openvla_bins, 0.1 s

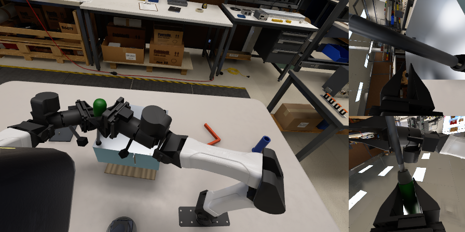R -234 4 512, -89 -46 7, -38 63 -68, 29. L -249 16 652, 76 -18 63, -32 74 59, 14. Camera 1497, 12 -70 -71

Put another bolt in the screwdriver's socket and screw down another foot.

128 129 127 129 128 127 65 128 128 128 128 128 128 50
